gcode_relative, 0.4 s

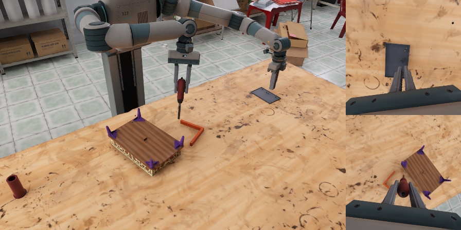R 637 -56 1032, 18 -20 -96, -55 -83 7, 35. L 636 599 818, 3 1 -100, -24 97 0, 8. Base. Camera 1458 -644 1684, -66 44 -62, 55 83 0

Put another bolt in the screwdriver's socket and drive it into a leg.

T1 G91 G1 X-38.1 Y71.2 Z12.6 A2.4 B0.7 C15.7 S0.0
T2 G91 G1 X0.0 Y0.0 Z0.0 A0.0 B0.0 C0.0 S9.0
